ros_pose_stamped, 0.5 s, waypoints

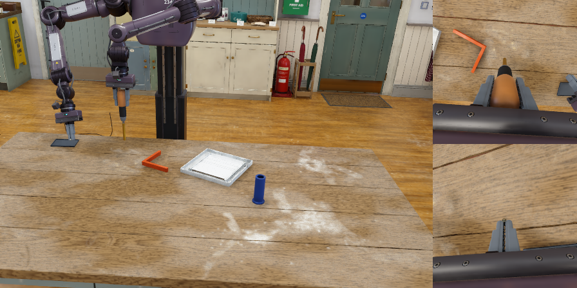R 388 -381 77, 39 18 -90, -3 -98 -21, 2. L 456 -117 284, -1 0 -100, 0 -100 0, 35. Base. Camera 2054 354 862, -91 -4 -42, -6 100 4
right_pose: {position: {x: 0.3884, y: -0.3810, z: 0.0766}, orientation: {x: -0.974, y: 0.036, z: -0.197, w: 0.102}}
right_gripper: {position: 0.0018}
left_pose: {position: {x: 0.4558, y: -0.1170, z: 0.2836}, orientation: {x: 1.000, y: 0.002, z: -0.003, w: 0.002}}
left_gripper: {position: 0.0346}
base: {forward: 0.0000, left: 0.0000, turn_left: 0.000}

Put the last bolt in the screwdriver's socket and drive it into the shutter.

right_pose: {position: {x: 0.4203, y: -0.2836, z: 0.0796}, orientation: {x: -0.875, y: -0.236, z: -0.394, w: 0.152}}
right_gripper: {position: 0.0000}
left_pose: {position: {x: 0.4560, y: -0.1172, z: 0.2843}, orientation: {x: 1.000, y: 0.002, z: -0.003, w: 0.002}}
left_gripper: {position: 0.0248}
